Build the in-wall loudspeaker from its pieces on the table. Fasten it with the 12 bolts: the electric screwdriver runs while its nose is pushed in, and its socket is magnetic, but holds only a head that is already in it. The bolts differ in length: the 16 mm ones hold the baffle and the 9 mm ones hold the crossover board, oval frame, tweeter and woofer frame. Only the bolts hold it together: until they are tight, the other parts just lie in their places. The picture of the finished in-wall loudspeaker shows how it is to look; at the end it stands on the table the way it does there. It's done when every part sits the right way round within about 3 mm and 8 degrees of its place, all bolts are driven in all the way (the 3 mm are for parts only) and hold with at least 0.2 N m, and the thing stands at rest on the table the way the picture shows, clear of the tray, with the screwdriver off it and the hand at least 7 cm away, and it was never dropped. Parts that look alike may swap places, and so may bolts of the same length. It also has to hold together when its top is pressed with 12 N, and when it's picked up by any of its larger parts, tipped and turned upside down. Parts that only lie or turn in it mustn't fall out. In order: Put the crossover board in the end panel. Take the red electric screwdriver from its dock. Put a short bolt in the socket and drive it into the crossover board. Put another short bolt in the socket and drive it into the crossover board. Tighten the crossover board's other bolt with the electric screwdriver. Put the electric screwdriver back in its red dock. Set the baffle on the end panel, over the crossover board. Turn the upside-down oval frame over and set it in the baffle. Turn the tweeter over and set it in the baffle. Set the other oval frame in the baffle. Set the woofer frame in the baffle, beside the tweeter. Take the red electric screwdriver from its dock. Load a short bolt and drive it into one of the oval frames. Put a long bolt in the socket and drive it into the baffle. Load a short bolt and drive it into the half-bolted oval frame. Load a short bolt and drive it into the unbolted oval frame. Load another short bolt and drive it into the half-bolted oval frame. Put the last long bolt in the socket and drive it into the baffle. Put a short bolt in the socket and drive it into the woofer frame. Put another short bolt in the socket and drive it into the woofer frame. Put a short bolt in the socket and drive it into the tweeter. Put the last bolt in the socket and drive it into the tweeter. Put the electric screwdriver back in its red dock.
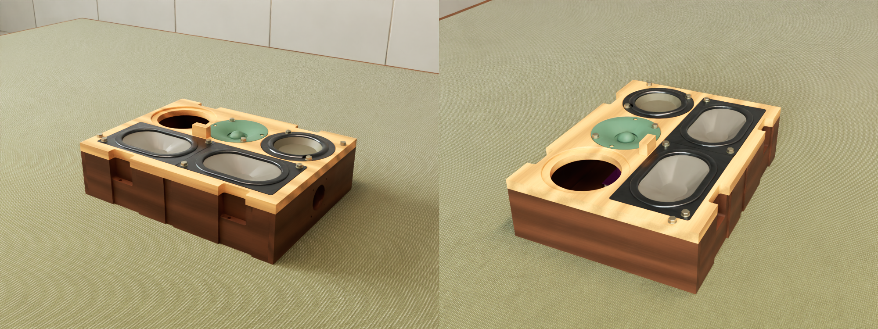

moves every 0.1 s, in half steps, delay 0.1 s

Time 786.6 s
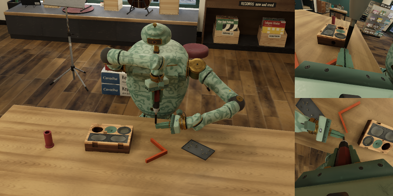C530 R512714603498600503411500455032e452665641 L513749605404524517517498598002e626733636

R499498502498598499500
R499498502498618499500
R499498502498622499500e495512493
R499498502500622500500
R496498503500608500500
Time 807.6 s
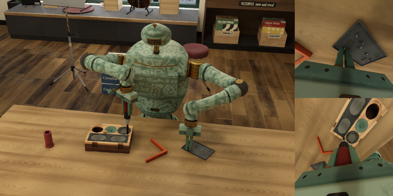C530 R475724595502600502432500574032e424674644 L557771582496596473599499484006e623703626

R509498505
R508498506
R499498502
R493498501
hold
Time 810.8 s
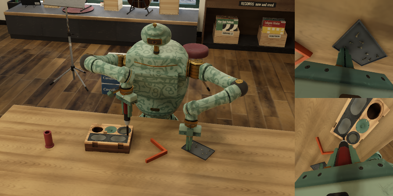C530 R475727595503600502432501574032e424675644 L557771582496596473599500484002e623703626

hold
hold
R499508502
hold
hold
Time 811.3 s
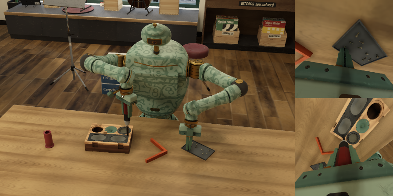C530 R475727595503600502432501574032e424676644 L557771582496596473599500484002e623703626

R500508500
hold
hold
hold
hold
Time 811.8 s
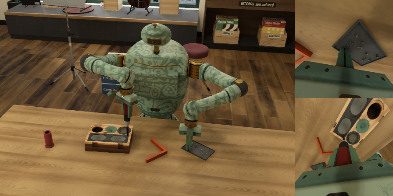C530 R475727595503600502432500574032e424676644 L557771582496596473599500484002e623703626

hold
hold
hold
hold
hold
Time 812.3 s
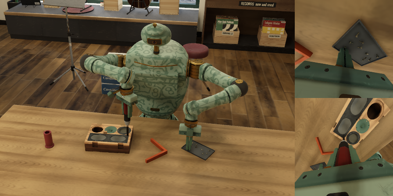C530 R475727595503600502432500574032e424676644 L557771582496596473599500484002e623703626

hold
hold
hold
R500508500
hold
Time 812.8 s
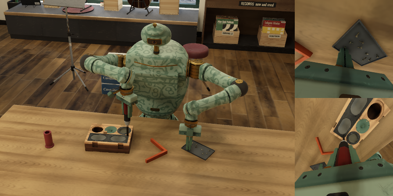C530 R475727595502600502432500573032e424676644 L557771582496596473599500484002e623703626

R500510500
hold
hold
hold
hold
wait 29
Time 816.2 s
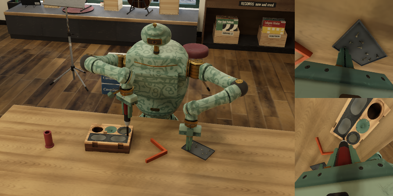C530 R475728595502600502432500574032e424676644 L557771582496596473599499484002e623703626

hold
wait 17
R497506501 L500498500
R497502501 L500492500
R500496500 L495482502504496502500
R500490500 L486474506507492508500
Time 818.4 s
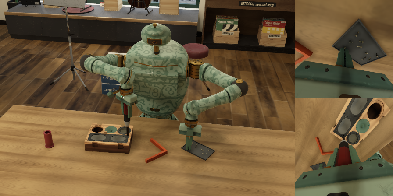C530 R475727595503600502432500574032e424676644 L557770582496596473599500484002e623703626

R504482502500498500500 L466472509519478519500
R510470503500494500500 L444474512535462532500
R521460504500490500500 L424478517549450541500
R532462503500488500500 L412482522559442544500
R542462501500482500500 L407482524569438540500
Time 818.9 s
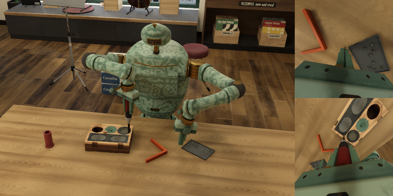C530 R478721595502600503429500570032e426673644 L543764586477597497596523518002e619704623

R550460503500478500500 L404480525576438537500
R554460505500478500500 L404476525579442529500
R552462504498478499500 L403474522584446525500
R544470502498480499500 L404474520587452518500
R535476502500484500500 L407474520592456514500
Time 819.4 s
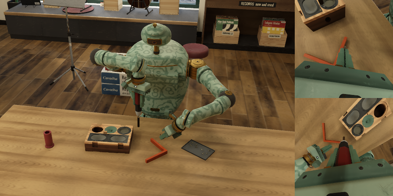C530 R491712595502600503417500556032e438667643 L518757592444573539565509576002e606715617

R525488504500488500500 L417472518585464510500
R514498503 L431472516573474506500
R505504503 L452474511550484503500
R501504503500498500500 L474480507529492501500
R501504503 L491486504
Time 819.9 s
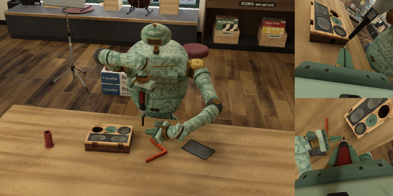C530 R495711595502600503413500550032e443666642 L500750595429539559546461580002e590726614

L498492504
L499494502500500500500
hold
hold
hold
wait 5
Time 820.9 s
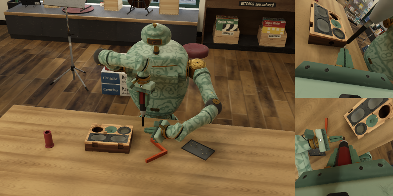C530 R495712595502600503413500549032e443666642 L500748595429537560545459579002e589726614

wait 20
R502498501500496500504
R510502498500466500500
R516508495500432500500
R513510496500414500500
R505508498498422499500
R499502502498492499500
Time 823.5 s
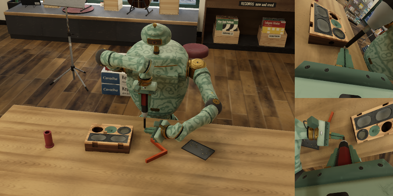C530 R497714593500600504401500511032e445667641 L500748595429537560545459579002e589726614

R499498502498572499500 L501496503
R499498502500614500500
R500498500500620500500
R497498501500620500500 L499498502496500503500
R497498501500614500500 L497498501491500504497
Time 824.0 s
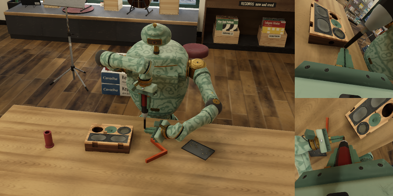C530 R497714594502600503419500559032e445668641 L500748595429537560545459579001e589726614

R499498502499574502500 L498498499484500510504
R501498503499520502500 L499496497477500515500
R502498501499456502500 L499496497473500518500
R500498500500408500500 L499496497471500517500
R500500500500384500500 L496498498474500516500
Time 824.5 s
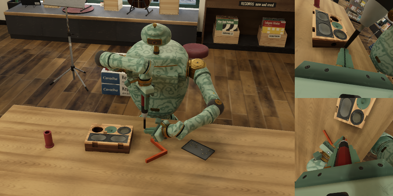C530 R498714594503600502449500586032e445668640 L499749594425539554548477584002e592727615

R501500503497378501500 L496498498475500514500e517504506
R504498502497378501500 L498498499481500511490
R504494502498386499500 L500498500490500506500
R502496501500428500500
R499496502498480499500
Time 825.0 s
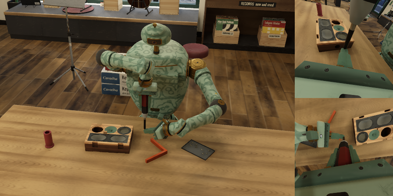C530 R497715593499600504400499499032e446667641 L499749594421540546549498587000e596728617

R499496502499544497500
R500496504499592497500
R501496503500616500500
R501498503500620500500
R501498503500620500500
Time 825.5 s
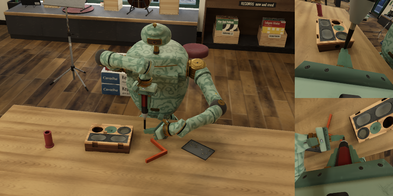C530 R497715593501600503408500540032e445667641 L499749594421540546549498587000e596728617

R498498504501614498500
R498496504501574498500 L501496503500500500504
L501496503500500500490
R501498503502504501500
hold
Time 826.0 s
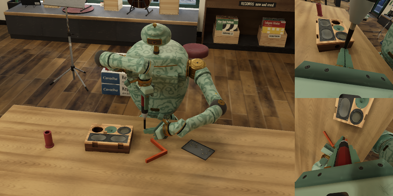C530 R498715594503600501461500592032e444668641 L499749594421541546550498587001e596728617

R501498503
R501498503500500500500
L500498500500500500504
hold
hold
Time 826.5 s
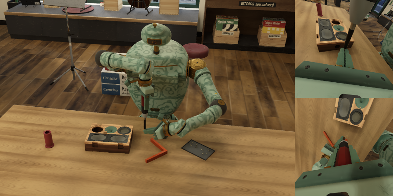C530 R498715594503600501461500592032e445668641 L499749594421541546550498587002e596728617

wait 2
R500496504500500500490
R500494504
R500492504
R500494504503500499500 L501498503
hold
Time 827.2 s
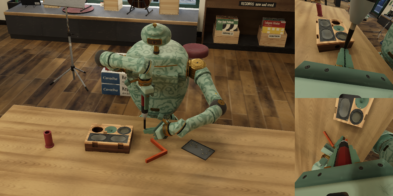C530 R498714594503600501461500592032e444668641 L499749594421540546550498587002e596728617

hold
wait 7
L500500500500500500514
L500500500500500500508
hold
R500496500
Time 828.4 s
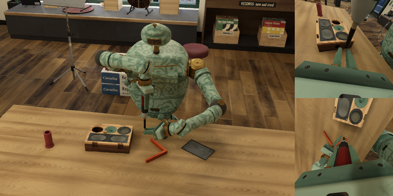C530 R498714595503600502461500592032e444668641 L499749593421540546550498587010e596728617

hold
hold
hold
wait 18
R501492503 L502498501
R501490503 L507498499
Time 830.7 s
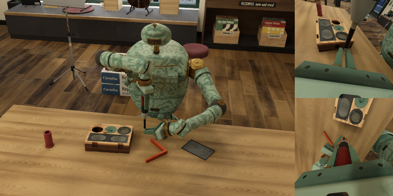C530 R498714594503600502461500592032e445668641 L499749594421540546550498587010e596728617

R501484503 L518500496503496495500
R498482504500502500500 L530502493510492485500
R494482508500506500500 L547506495521482468500
R487486516497512501500 L563512496532472456500
R477492527497518501500 L574516495538462443500
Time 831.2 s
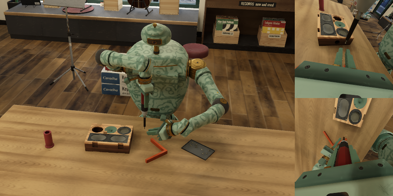C530 R497711595503600502462499593032e445666641 L505750592423546545543486589010e600726617

R469500534500526500500 L580516494542454436497
R460510543503532499500e441514510 L582514493543448434500
R457516548503536499500 L587516493539442437500e543450513
R456518547502538501500 L587516493535438437500
R458514546500536500500 L588512496531434440500
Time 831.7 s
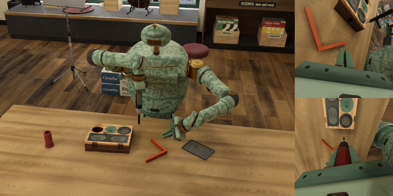C530 R490714604503600501486500599032e431668644 L525755590438570535485445582004e613715620

R464518540500530500500 L588516496527430442500
R472516528502524501500 L590514490524428445500
R483514520502516501500 L591512488518426447500
R493512514500508500500 L592510491513422448500
R496510507 L590510492509420451500
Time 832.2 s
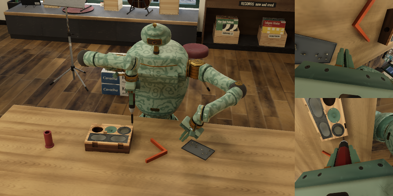C530 R482718612503600500511500599032e420671648 L547759586460589521418455536004e622705625

R499506502 L590510492505418455500
R499502502 L589510494500416457500
R499500502 L584508494495418461500
L573510495493430470500
L555512494494448477500
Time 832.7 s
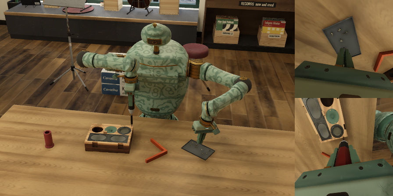C530 R481721613503600499512500599032e419673648 L571762583488599505407490465004e629701632

L533512497494470486500
L514508498497486492500
hold
L499502502
L499500502500500500500
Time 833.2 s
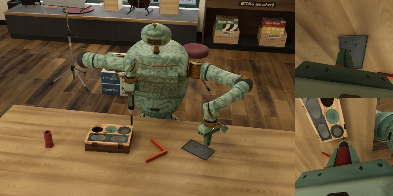C530 R481721613503600499512500599032e419673648 L579765582499600500419499442004e631702633

hold
hold
hold
hold
hold
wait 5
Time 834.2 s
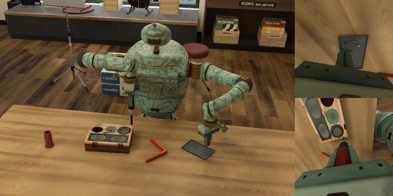C530 R481721613503600499512500599032e419673648 L579765582499600500419499442004e631702633

hold
hold
hold
hold
hold
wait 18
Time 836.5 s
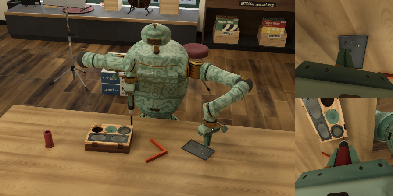C530 R481721613503600499512500599032e419673648 L579765582499600500419499442004e631702633

hold
hold
hold
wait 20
R500498500 L503504499506502505500
R500504500 L505512496519504512500
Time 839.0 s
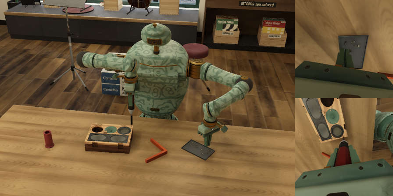C530 R481721613503600499512500599032e419673648 L579765582499600500419499442004e631702633

R500508500501500503500 L505516494527506518500
R499508502 L505516496527508518500
R501504503 L505514498518506514500
L503514499508502506500
L500512500
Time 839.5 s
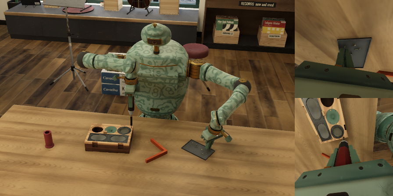C530 R481722613502600500512500599032e419673648 L580769581487597519416499446004e628704630

R499502502501500498500 L497508501
hold
L499500502
hold
hold
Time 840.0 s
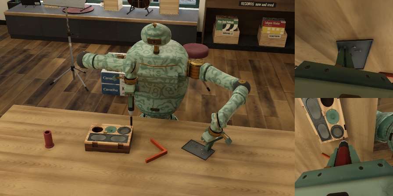C530 R481722613503600499512500599032e419673648 L580771581486597519416499446004e628705630

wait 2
R502500501
R506498501
R507498504
R497498505
R489496503
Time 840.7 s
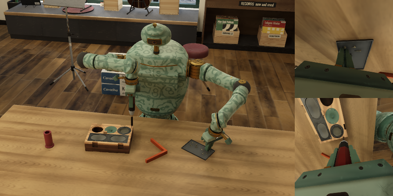C530 R481723613502600500512500599032e419673647 L580771581486597520416499446004e628705630

R498496499
R508498497
R503496504
R494496508
R497496501
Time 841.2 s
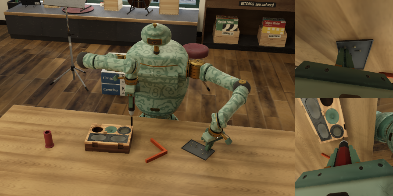C530 R481723613503600499512500599032e418674648 L580771581486597519416499446004e628705630

R505498491
R505498496
R500498504
hold
hold
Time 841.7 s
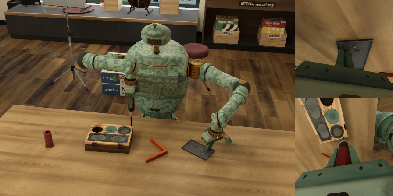C530 R481723613503600500512500599032e419674647 L580771581486597519416499446004e628705630

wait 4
R501498503
R501500503
hold
hold
hold
